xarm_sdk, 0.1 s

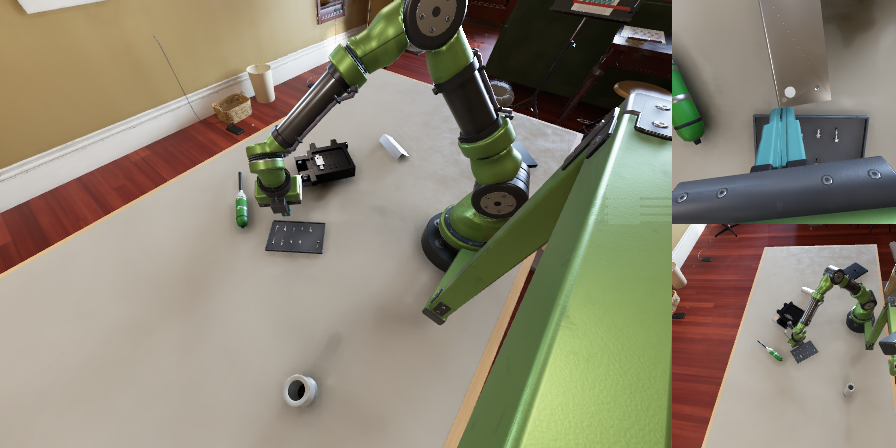R 389 223 52, 19 -17 -97, -68 -73 -1, 0. Camera 28 444 537, 38 -45 -81, -76 -65 0
arm.set_servo_cartesian([389.4, 223.3, 52.3, -179.7, -15.1, -43.2])
arm.set_gripper_position(3)

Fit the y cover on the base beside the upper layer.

arm.set_servo_cartesian([412.1, 182.3, 56.2, -179.8, -15.6, -39.2])
arm.set_gripper_position(0)
